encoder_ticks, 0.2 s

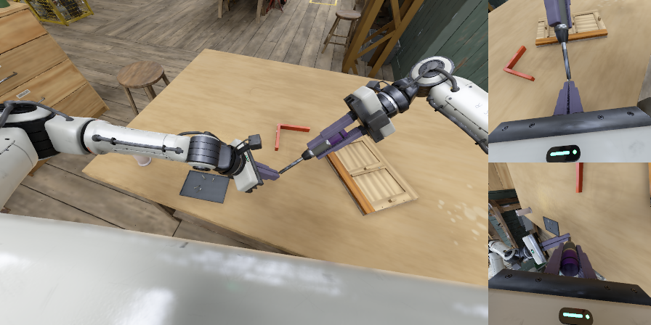R joints 65 45 -63 79 -62 90 36, 457 -145 160, -30 67 -67, -21 -74 -64, 29. L joints 70 37 -99 118 44 -40 -148, 412 -43 70, 29 -63 -72, -91 -42 0, 2. Torso joints 345. Base. Camera 140 10 541, 54 8 -84, 14 -99 0
2783,2558,1331,2945,1347,3066,2459,29,2844,2465,923,3395,2547,1593,363,2,345,0,0,2048

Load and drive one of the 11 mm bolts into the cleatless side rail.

2783,2558,1332,2945,1348,3067,2459,0,2847,2461,925,3395,2549,1590,365,0,345,0,0,2048
